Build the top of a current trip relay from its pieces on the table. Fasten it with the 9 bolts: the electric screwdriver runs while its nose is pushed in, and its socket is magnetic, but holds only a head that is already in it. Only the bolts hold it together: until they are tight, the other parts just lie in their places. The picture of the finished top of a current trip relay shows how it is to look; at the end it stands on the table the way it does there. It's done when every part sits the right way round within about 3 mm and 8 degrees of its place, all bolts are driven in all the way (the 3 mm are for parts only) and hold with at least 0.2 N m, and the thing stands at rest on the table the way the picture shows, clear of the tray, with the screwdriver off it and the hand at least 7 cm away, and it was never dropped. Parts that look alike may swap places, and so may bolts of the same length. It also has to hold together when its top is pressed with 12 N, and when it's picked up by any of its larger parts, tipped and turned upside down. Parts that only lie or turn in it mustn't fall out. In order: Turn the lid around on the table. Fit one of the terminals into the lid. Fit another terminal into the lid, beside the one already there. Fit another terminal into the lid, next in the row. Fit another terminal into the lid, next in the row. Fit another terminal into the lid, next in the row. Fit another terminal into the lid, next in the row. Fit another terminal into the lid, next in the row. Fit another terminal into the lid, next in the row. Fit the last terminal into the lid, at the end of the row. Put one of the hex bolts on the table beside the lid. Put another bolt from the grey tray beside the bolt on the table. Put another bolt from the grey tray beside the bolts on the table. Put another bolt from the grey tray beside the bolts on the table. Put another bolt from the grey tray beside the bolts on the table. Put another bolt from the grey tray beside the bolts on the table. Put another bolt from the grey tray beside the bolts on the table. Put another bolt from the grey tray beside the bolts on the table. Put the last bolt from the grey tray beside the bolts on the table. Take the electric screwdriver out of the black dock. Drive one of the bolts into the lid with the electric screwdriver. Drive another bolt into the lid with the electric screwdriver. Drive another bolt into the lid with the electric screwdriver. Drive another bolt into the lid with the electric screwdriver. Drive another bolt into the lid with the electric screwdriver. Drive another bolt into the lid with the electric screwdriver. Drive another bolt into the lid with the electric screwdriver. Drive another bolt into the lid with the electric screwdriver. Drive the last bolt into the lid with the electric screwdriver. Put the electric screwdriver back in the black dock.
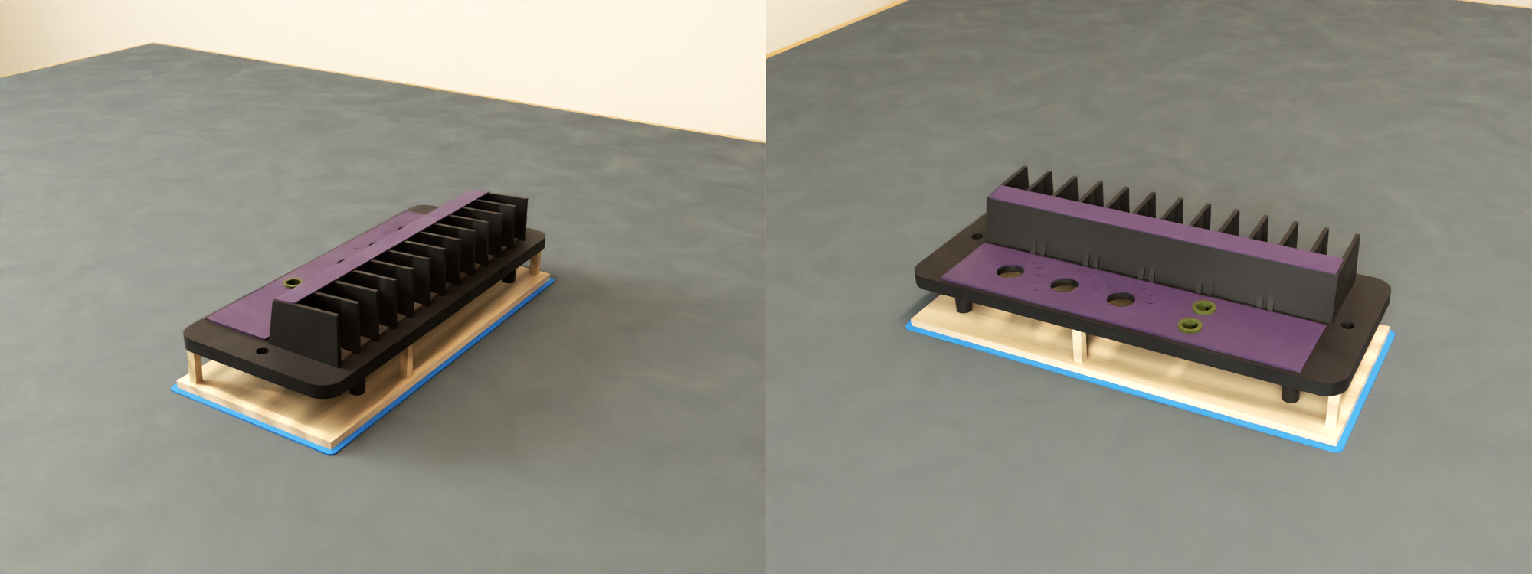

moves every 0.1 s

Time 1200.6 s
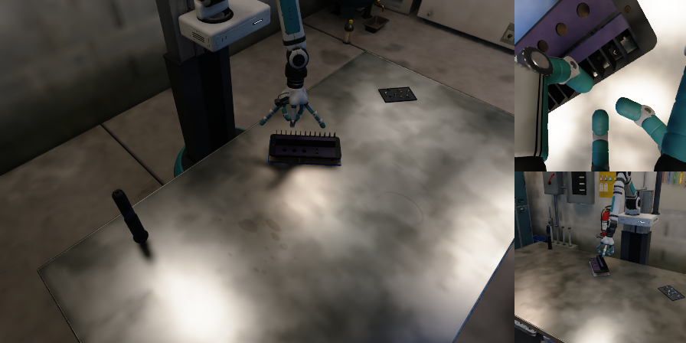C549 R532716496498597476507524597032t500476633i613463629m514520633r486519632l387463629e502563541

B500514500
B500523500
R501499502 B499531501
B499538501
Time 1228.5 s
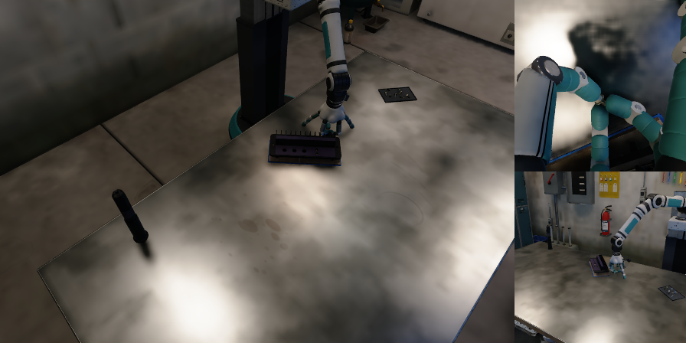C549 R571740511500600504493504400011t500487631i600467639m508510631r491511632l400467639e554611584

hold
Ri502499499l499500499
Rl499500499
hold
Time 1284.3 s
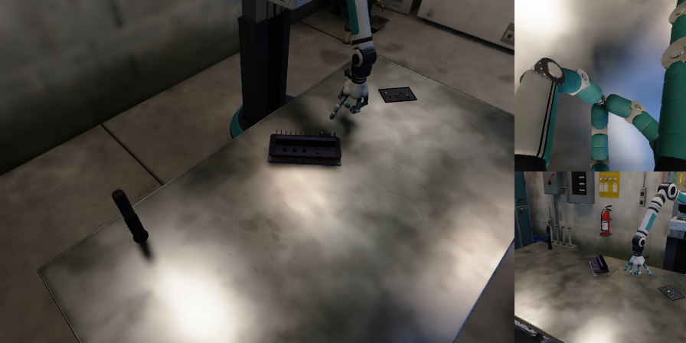C549 R598734539499600502576502435009t500489631i599468641m508510632r492510632l405469642e570592595

R456499474500529501500
R456499475500529501500
R455498476500529501500
R455496475500529501500
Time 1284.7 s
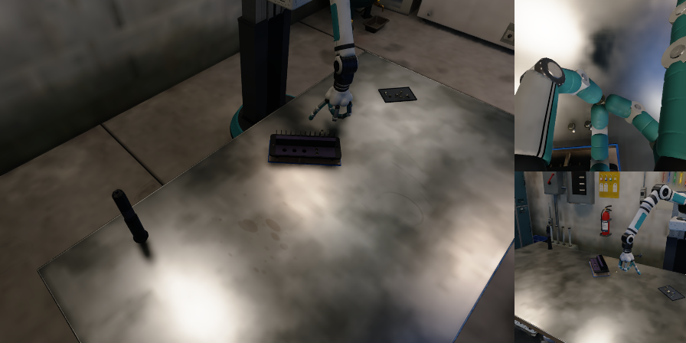C549 R579734527500600503541502409009t500489631i599468641m508510632r492510632l405469642e559595590

R457496476500528501500
R462500478500525501500
R470504480500520501500
R481509485500513501500
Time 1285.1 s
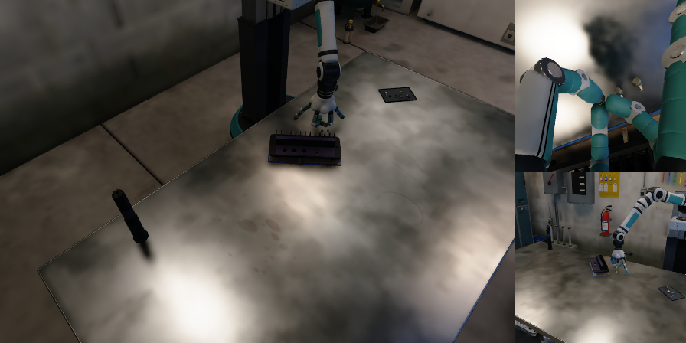C549 R561734516500600503500503400009t500489631i599468641m508510632r492510632l405469642e550601586

R491510490500508500500
R497509495
R499505498
R500501500m496499498
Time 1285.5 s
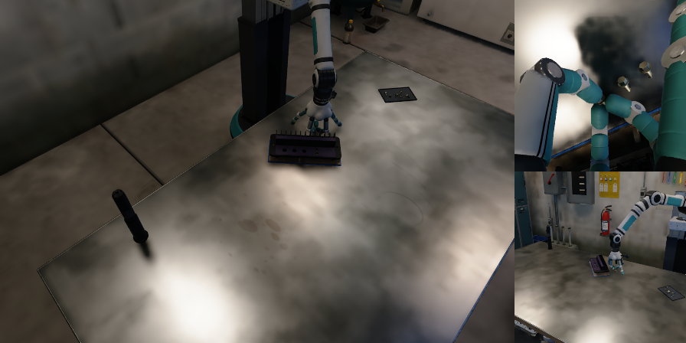C549 R559738512500600504492504400009t500489631i599468641m508510632r492510632l405469642e548607585

hold
hold
hold
R500500501l501500501
R501502501m497500499
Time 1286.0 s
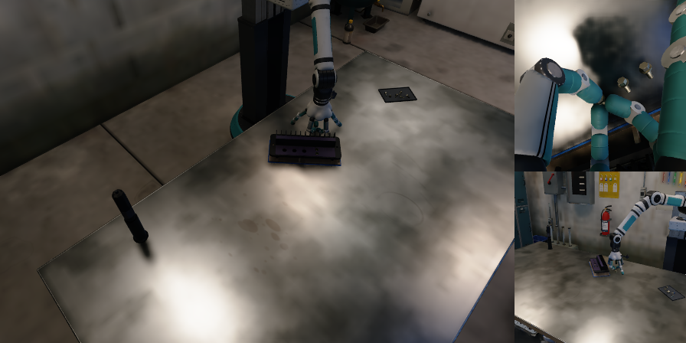C549 R559739512500600504493504400008t500489631i599468641m508510632r492510632l405469642e548607585

R502504500i505499497l499500500
R501504500t500499500i505498496r502500499l498499499
R500503500t500499501i506498496l497499498
R499503501l497499498
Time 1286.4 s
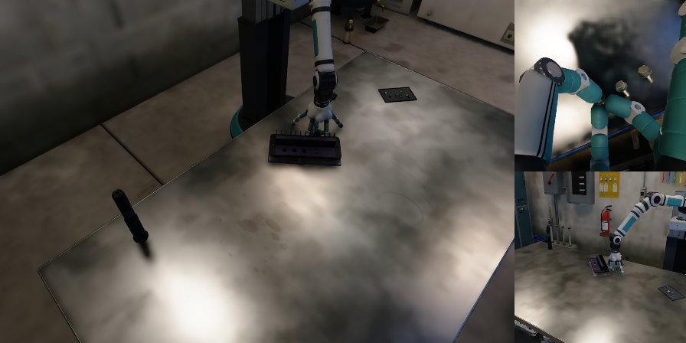C549 R559740512500600504493504400009t500488631i603467638m508510632r492510632l403468641e549609584

R499503501m499500499r501499499l496499498
R499503501i502500499l496500498
R500503502i502499499m499500500l496500498
Rt500498500m500501500r501501500l495499496
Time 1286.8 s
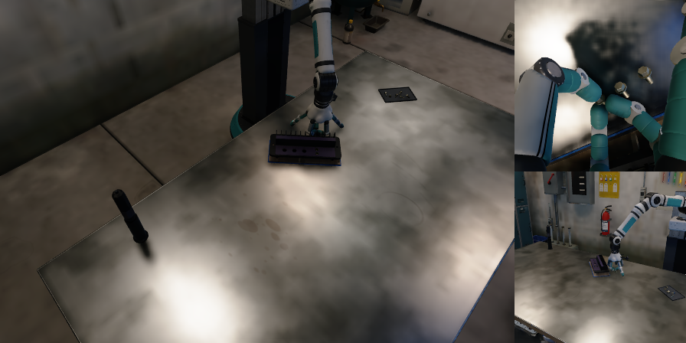C549 R559741512499600504493504400009t500488632i605466636m508510632r491510632l400466639e549610584

Rt500496501i505498495m502503501r499504501l492498494
Rt500494501i504499496m502505501r498505501l494498495
Ri505499496m502505501l493498495
Ri505498495l493498494
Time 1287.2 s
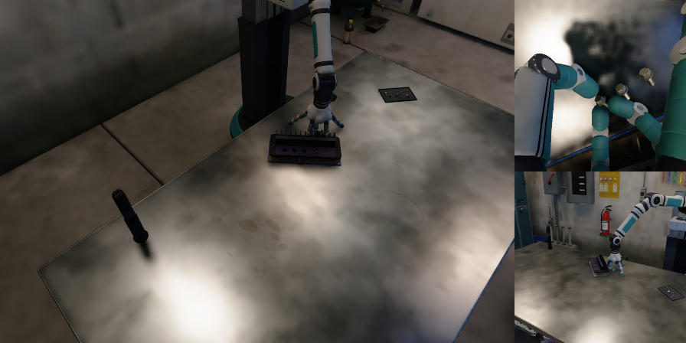C549 R559742512500600504492504400018t500482633i607466635m510513632r490513632l393465634e549610584

Ri506498495r498502500
Rm502502501
Rr498502501l499500499
Ri504499496
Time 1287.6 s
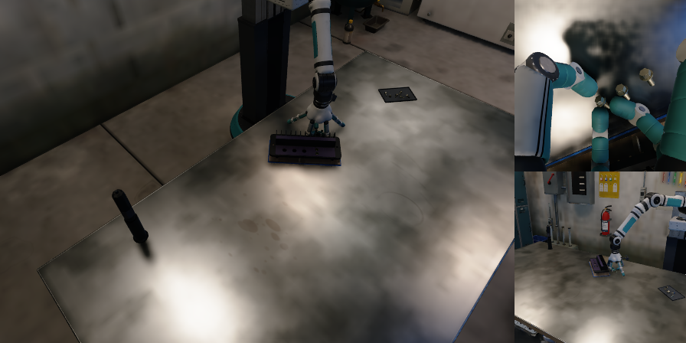C549 R559742512500600504493504400021t500482633i611464631m511515632r489515632l387463629e549610584

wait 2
Ri503499497
hold
R499498501
R499496501
R500492501i502499498r500500501
R501488503m500499500r501499500
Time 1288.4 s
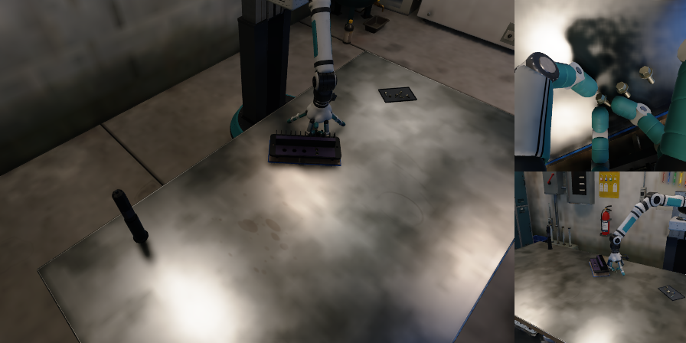C549 R559740512500600504493504400022t500482633i612464630m512516633r488516633l387463629e549609584

R504485506m499499500
R511484509499501500500i500500499
R521485515499505500500
R531488520500508500500t500498500m501501500r499502500
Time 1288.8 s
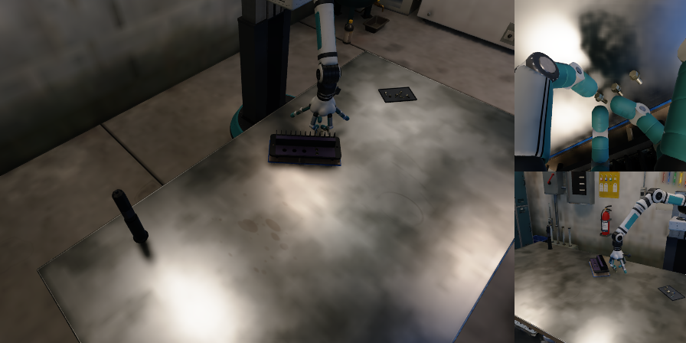C549 R564735516500600503490503401021t500482633i611464631m511515633r489515633l387463629e551601587

R538492524500509501500i503499497
R542496526500508501500i504499496
R544498528500508500500i504499496
R544499528500508499500i504499496
